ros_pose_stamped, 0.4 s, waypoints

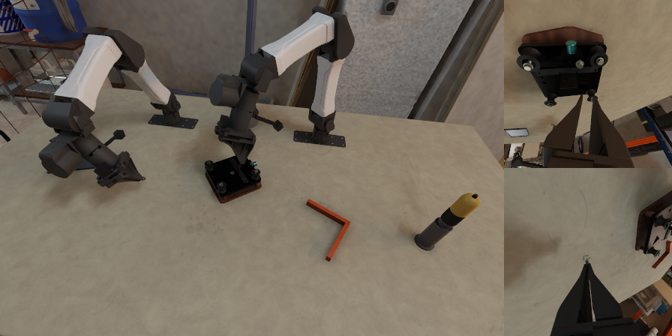R 421 -245 63, 2 54 -84, -46 75 47, 3. L 337 51 113, 38 -24 -89, 84 49 23, 17. Camera 841 160 618, -68 -11 -73, -17 99 1
right_pose: {position: {x: 0.4215, y: -0.2450, z: 0.0628}, orientation: {x: -0.224, y: 0.934, z: 0.270, w: 0.074}}
right_gripper: {position: 0.0035}
left_pose: {position: {x: 0.3372, y: 0.0506, z: 0.1128}, orientation: {x: 0.507, y: 0.830, z: -0.001, w: 0.232}}
left_gripper: {position: 0.0175}

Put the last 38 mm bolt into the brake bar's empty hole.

right_pose: {position: {x: 0.4205, y: -0.1659, z: 0.0835}, orientation: {x: -0.086, y: 0.911, z: 0.403, w: 0.006}}
right_gripper: {position: 0.0000}
left_pose: {position: {x: 0.3580, y: 0.0202, z: 0.1243}, orientation: {x: 0.627, y: 0.706, z: 0.067, w: 0.322}}
left_gripper: {position: 0.0180}
